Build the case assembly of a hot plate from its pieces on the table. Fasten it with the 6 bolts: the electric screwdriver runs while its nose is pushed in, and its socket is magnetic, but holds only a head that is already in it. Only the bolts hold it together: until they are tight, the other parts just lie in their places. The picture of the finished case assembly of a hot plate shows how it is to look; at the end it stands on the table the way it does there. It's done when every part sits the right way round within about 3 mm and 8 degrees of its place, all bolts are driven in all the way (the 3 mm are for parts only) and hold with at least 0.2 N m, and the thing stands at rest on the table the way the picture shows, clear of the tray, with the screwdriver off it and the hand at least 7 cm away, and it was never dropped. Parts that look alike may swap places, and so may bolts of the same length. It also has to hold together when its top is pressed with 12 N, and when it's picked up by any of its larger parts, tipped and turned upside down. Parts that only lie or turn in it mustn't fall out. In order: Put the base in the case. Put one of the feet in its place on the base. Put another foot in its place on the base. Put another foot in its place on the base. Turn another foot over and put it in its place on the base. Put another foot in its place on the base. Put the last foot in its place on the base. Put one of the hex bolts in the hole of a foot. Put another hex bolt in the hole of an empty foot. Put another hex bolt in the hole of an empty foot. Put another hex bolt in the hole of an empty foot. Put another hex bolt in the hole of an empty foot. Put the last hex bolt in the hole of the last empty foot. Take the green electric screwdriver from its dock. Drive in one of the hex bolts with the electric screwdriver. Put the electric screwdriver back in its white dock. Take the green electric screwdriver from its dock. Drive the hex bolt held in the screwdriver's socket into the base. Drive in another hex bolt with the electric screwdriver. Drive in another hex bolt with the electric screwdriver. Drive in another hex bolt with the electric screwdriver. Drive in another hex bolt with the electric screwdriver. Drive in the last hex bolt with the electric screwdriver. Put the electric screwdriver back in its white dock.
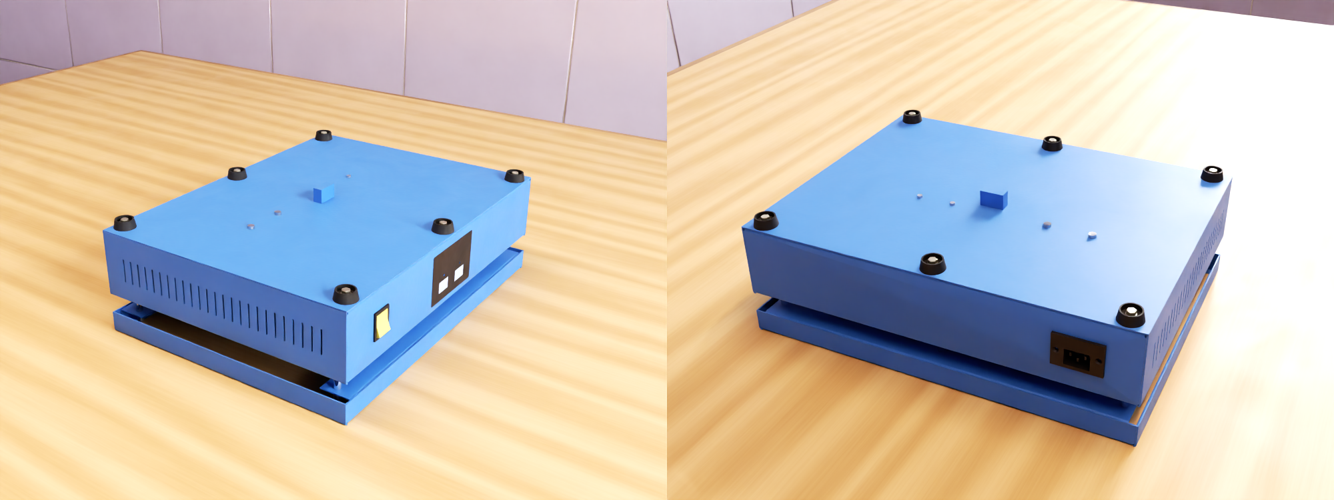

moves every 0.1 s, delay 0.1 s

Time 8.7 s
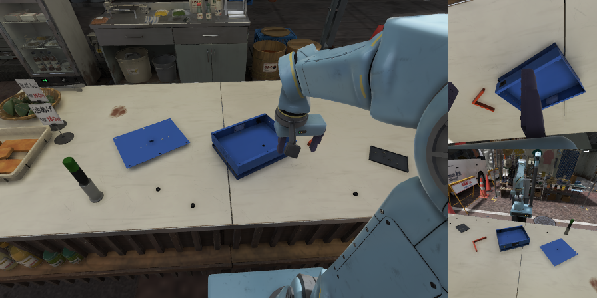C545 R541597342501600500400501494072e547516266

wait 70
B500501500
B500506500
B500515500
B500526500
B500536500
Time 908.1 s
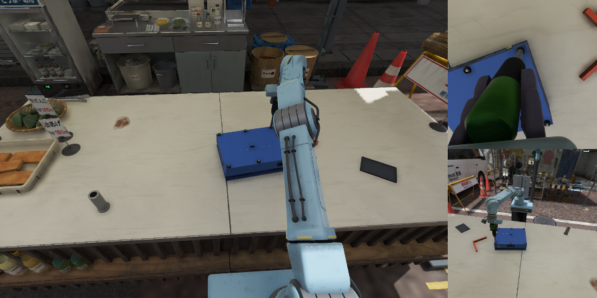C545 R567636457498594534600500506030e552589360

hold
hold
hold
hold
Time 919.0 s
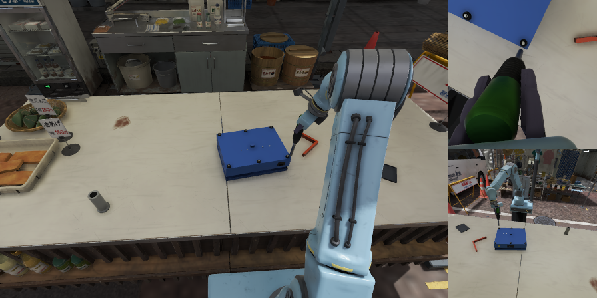C545 R577631406475594522566500575030e562543330

R497503508
R499503506
R500502503
R500501501
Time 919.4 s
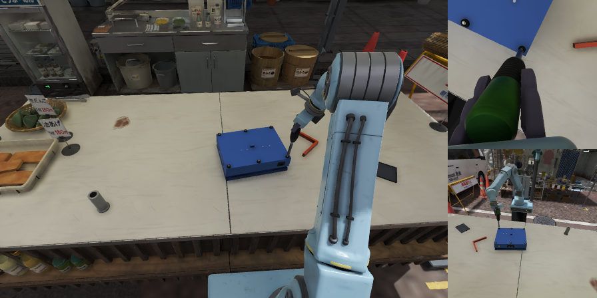C545 R576633410475594522566500575030e562545332

hold
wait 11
R499499500
hold
hold
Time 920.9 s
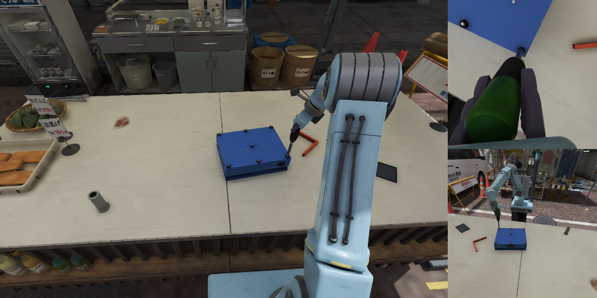C545 R575633410475594522566500575030e562545332

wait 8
R500500500
R500501500
R500504500e503504499
R500505499
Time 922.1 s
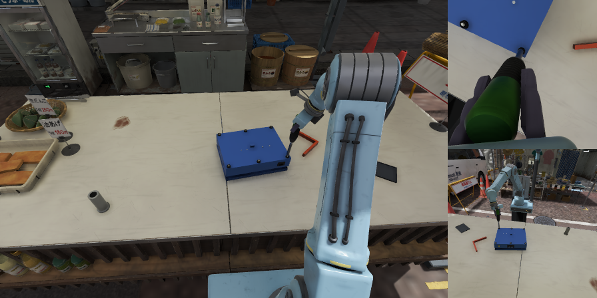C545 R575633410475594522566500575030e562546332

R500504499
R499499501
R499499501
hold
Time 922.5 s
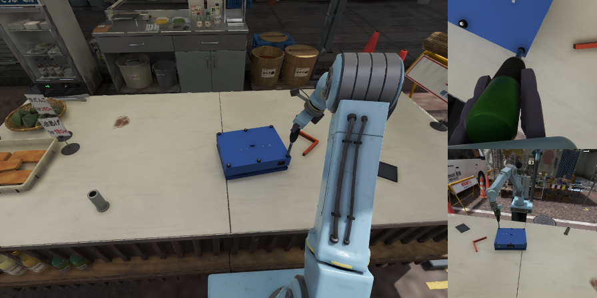C545 R575633410475594522566500575030e562545332

hold
hold
hold
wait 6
R500500500500494500500
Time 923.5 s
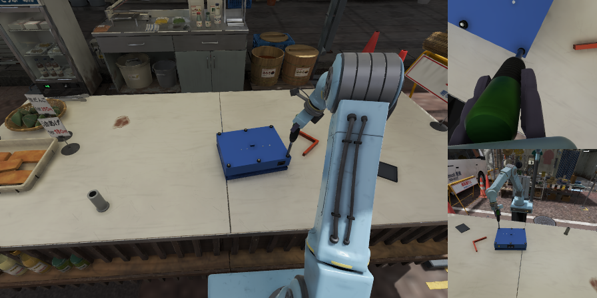C545 R575633410475594522566500575030e562545332

R499500500500486500500
R499501501500482501500
R498501501500482500500
R497500501500481500500
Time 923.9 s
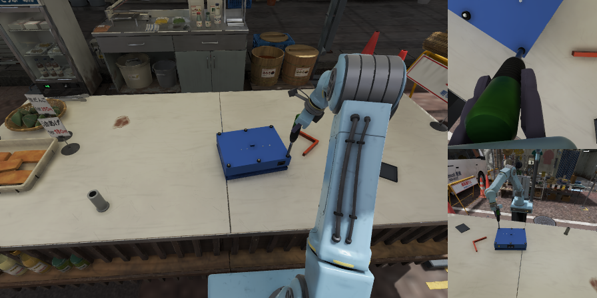C545 R575633410471594516549500587030e566548334

R497500501500481500500
R498500501500482500500
R498500500500482500500
R498500500500482500500
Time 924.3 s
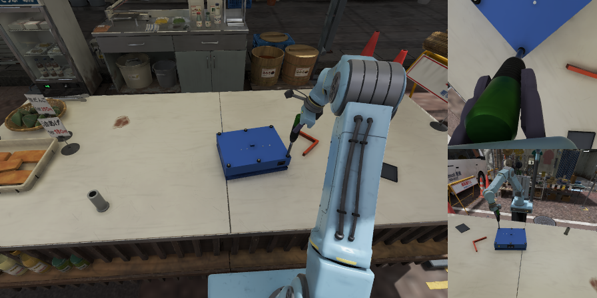C545 R574633410467594507523501597030e569551336

R497500500500482500500
R497500500500482500500
R497500500500482500500
R498500499500482500500
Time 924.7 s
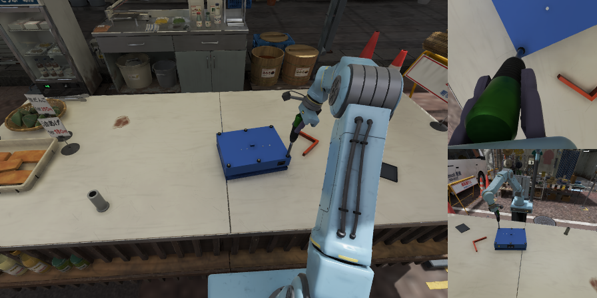C545 R573633410467594498496501600030e571555339

R498500499500482500500
R498500499500482500500
R498500499500482500500
R498500499500488500500
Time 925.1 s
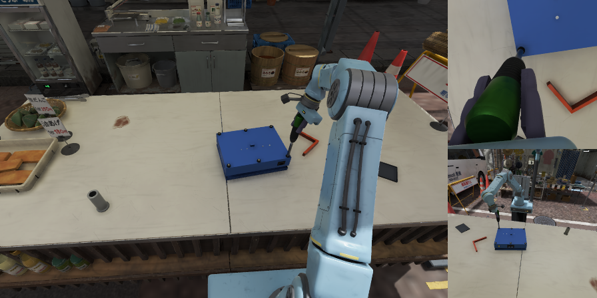C545 R572633410469594489469501595030e571558341

R499499500500495500500
hold
hold
Re493498501
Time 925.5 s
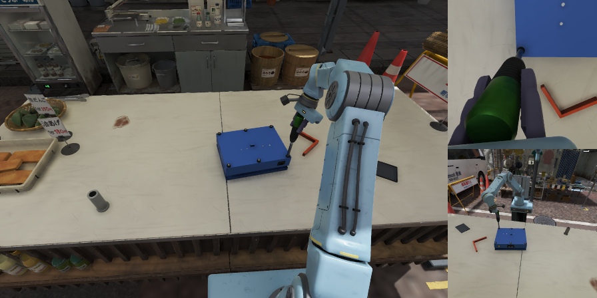C545 R571633410470594486461501592030e571558341

hold
hold
hold
hold
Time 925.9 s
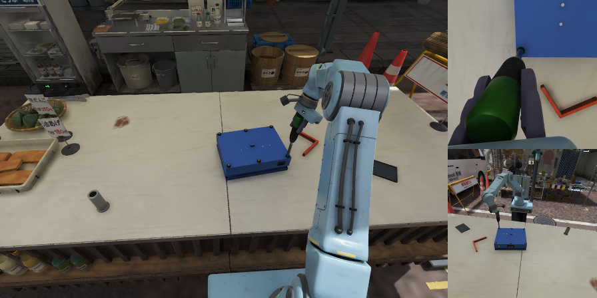C545 R571634410470594486461501592030e569558342

hold
hold
hold
R500499500
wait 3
R500501500
R500503500
R500504499
R500506499
hold
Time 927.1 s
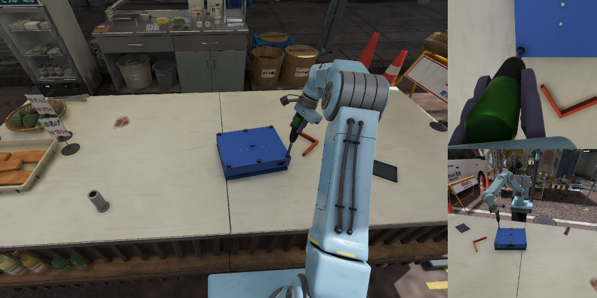C545 R571634410470594486461501592030e569558342

R500504500499499500500
hold
hold
hold
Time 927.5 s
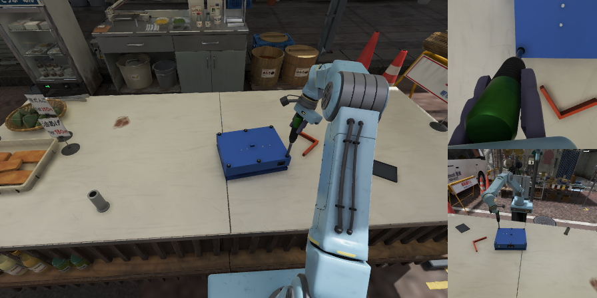C545 R571634410469594486461501592030e570559342

hold
hold
hold
R501505499
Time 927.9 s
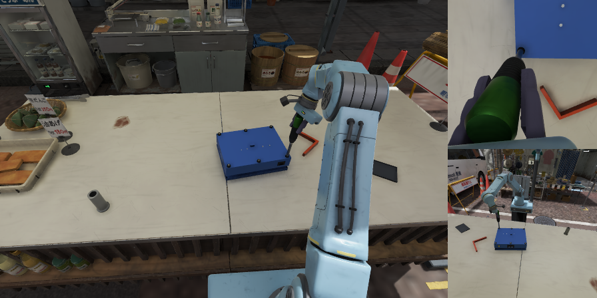C545 R571634410469594486461501592030e570559342

R501506499
hold
R501505500
hold
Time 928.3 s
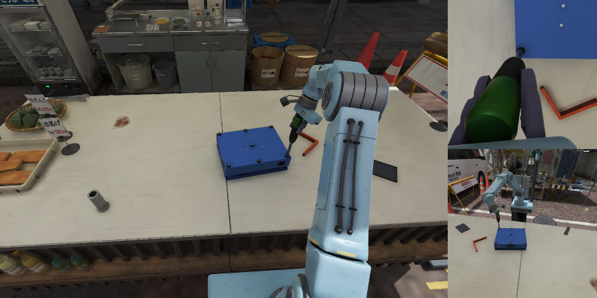C545 R571635410469594486461501592030e570559343

R501506500
R501506499
hold
R501506499
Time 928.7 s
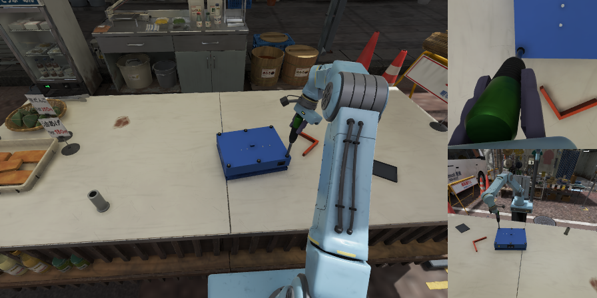C545 R571635410469594486461501592030e570559343

hold
hold
hold
hold
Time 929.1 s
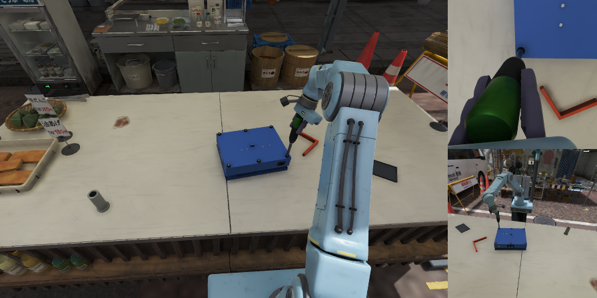C545 R571635410469594486461501592030e570559343

hold
hold
hold
hold
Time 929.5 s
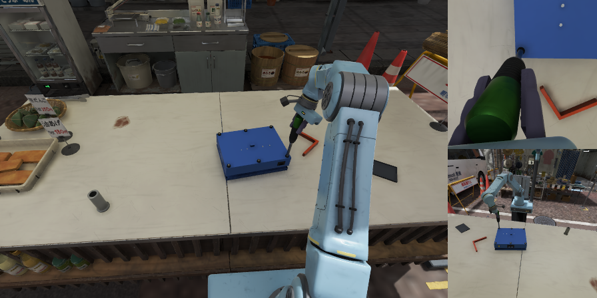C545 R571635410469594486461501592030e570559343

hold
hold
hold
hold
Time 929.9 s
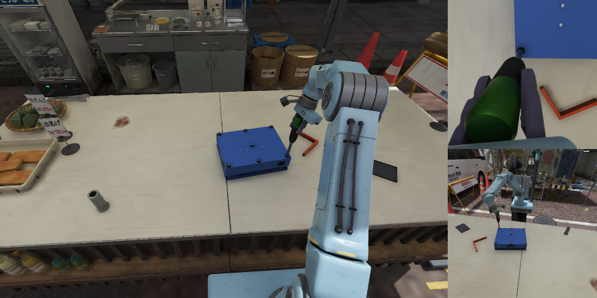C545 R571635410469594486461501592030e570559343

hold
hold
hold
hold
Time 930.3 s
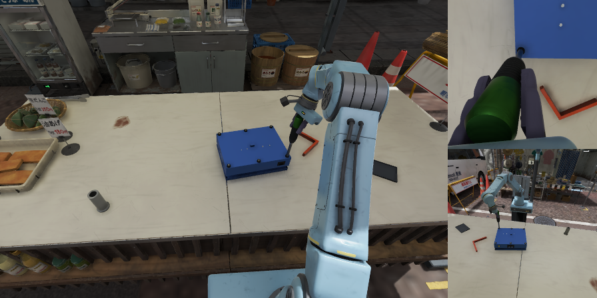C545 R571635410469594486461501592030e570559343

hold
R501507499
hold
hold
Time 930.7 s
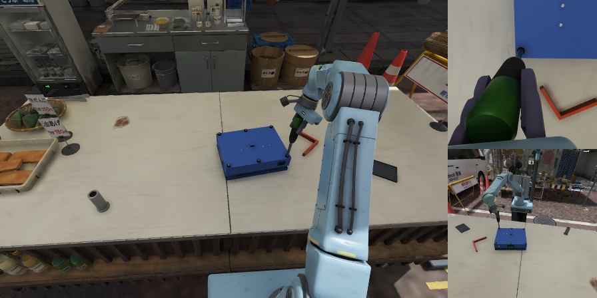C545 R571635410469594486461501592030e570559343

hold
hold
Re488502504
hold
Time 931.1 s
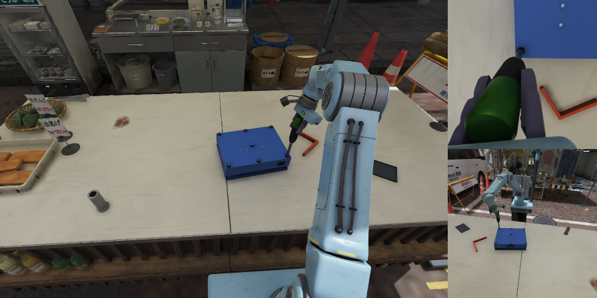C545 R571635410469594486461500592030e568559343

hold
hold
hold
hold
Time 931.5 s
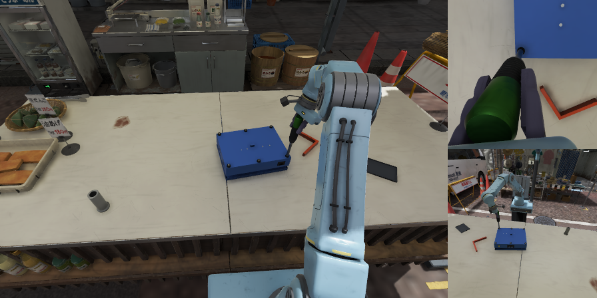C545 R571635410469594486461500592030e567559343

hold
hold
hold
R501506499
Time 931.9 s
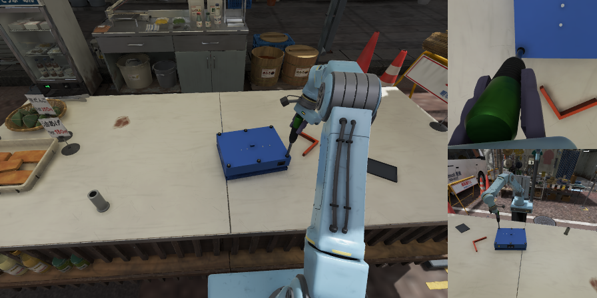C545 R571635410469594486461500592030e567559343

hold
R500506499
R501506499
hold
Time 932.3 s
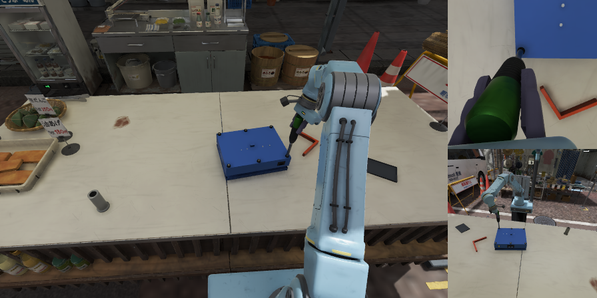C545 R571635410469594486461501592030e567559343

hold
R501506500
R500506500
R500507500
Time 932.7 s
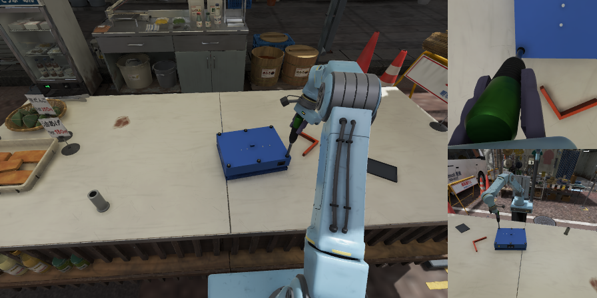C545 R571635410469594486461501592030e567559343

R500506499
R500506498
R501507498
R502507498
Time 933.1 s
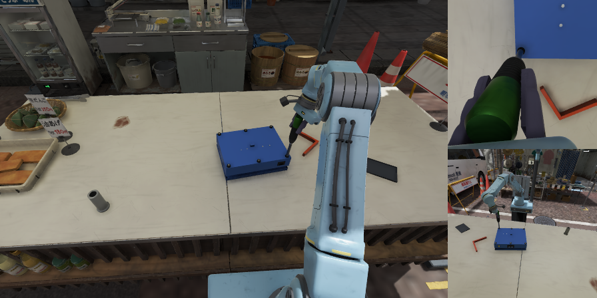C545 R571635410469594486461501592030e567559343

R502506499
R502506499
R502506500
hold
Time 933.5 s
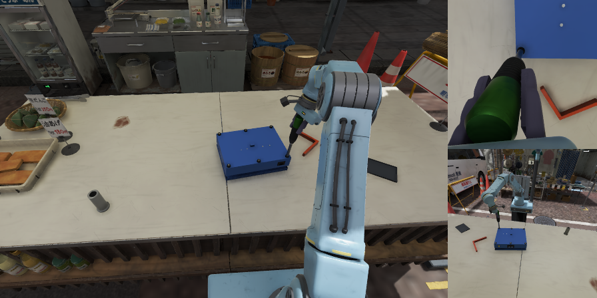C545 R571635410469594486461501592030e567559343

R502506501
R501507501
R500506501
hold
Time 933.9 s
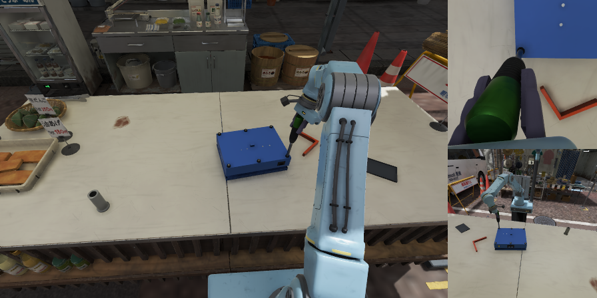C545 R571635410469594486461501592030e567560344

R500508498
R500506498
hold
hold
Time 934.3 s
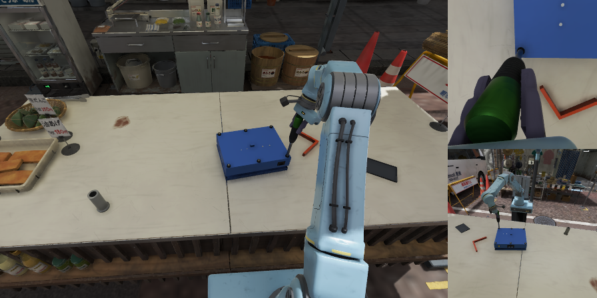C545 R571635410469594486461501592030e567559343

hold
hold
hold
hold
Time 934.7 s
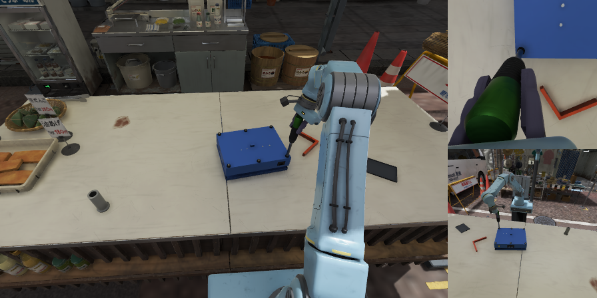C545 R571635410469594486461501592030e567559343

R501507499
hold
hold
hold
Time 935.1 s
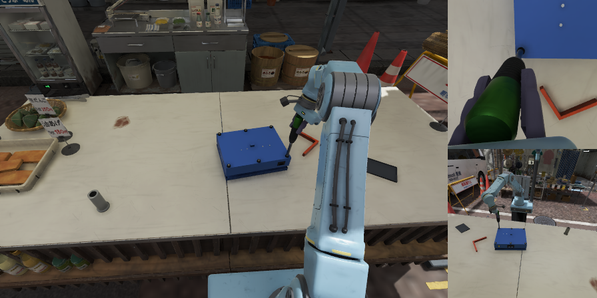C545 R571635410469594486461501592030e567559343

hold
hold
Re494502503
hold
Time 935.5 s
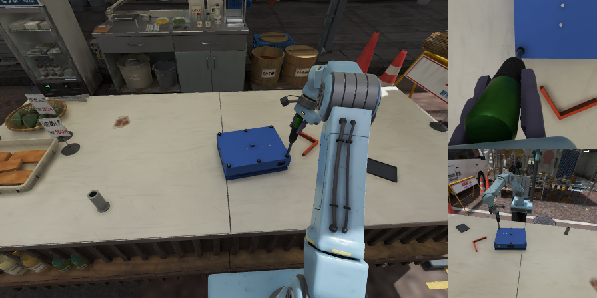C545 R571634410469594486461500592030e566559344

R499507500
hold
hold
hold
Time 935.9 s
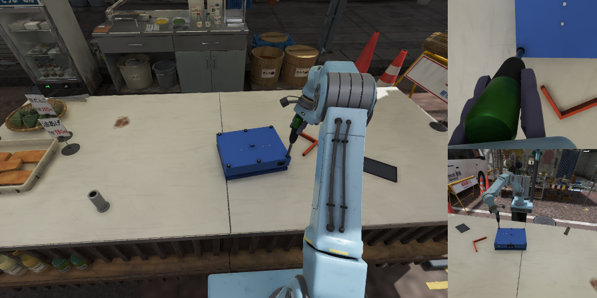C545 R571635410470594486461501592030e565559344

hold
R500503500
R500501500
R500499500
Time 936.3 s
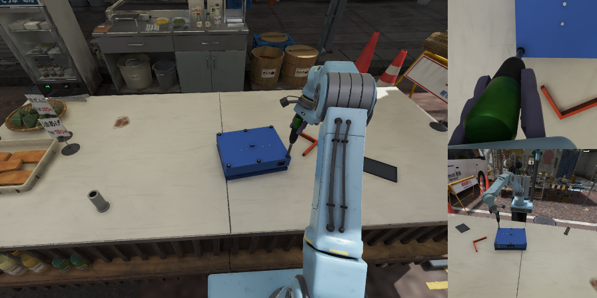C545 R571635410470594485461502592030e565559344

R501498500
R501497500
R500495500
R500494500
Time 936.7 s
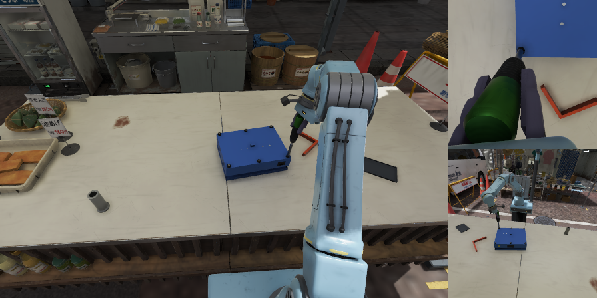C545 R572634410469594485461502592030e565559343

R500495500
R500496500
R500495500
R500496500
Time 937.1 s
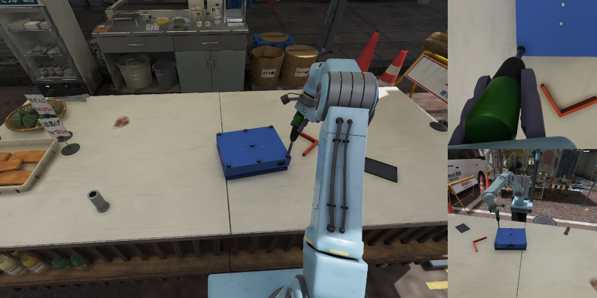C545 R572632410470594485461502592030e565558343

hold
hold
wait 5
R501498499500504500500
R502498498500511500500
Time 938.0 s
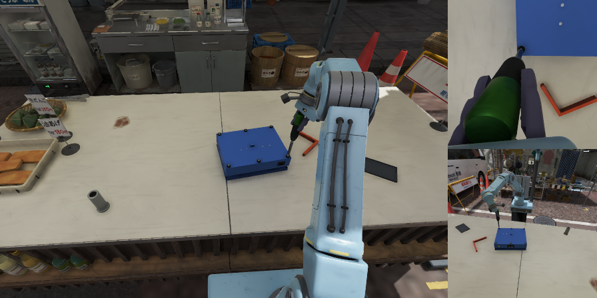C545 R572632410470594486461501592030e565558342

R504497497500522500500
R506498497500532500500
R507497496500539500500
R507497495500543500500
